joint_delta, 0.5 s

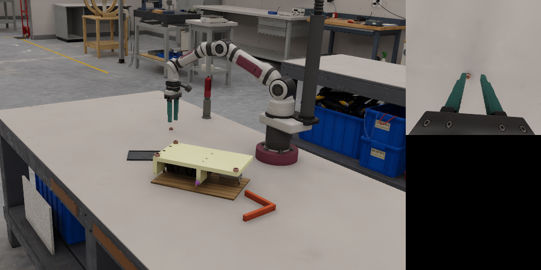R joints 70 60 59 -20 73 -21, 185 -498 62, 0 2 -100, 93 35 1, 34. Camera 1306 1280 699, -56 -77 -32, -81 58 4

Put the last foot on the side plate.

R514565417494509504500
